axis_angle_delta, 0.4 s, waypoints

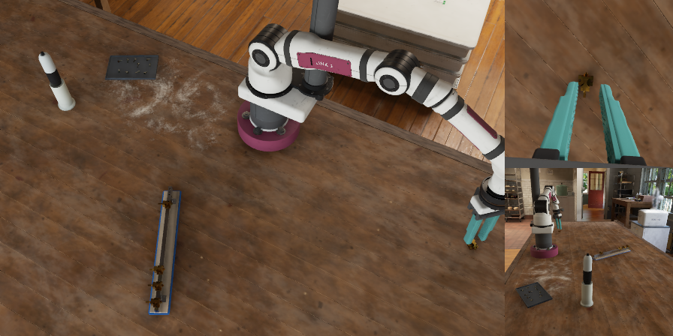R 84 578 801, 13 11 -99, 68 -73 1, 25. Camera 763 382 1848, -48 -27 -84, -49 87 -1

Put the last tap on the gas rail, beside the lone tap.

position: -0.1 0.4 -0.8; rotation: 0.89 -0.28 0.36 0.6
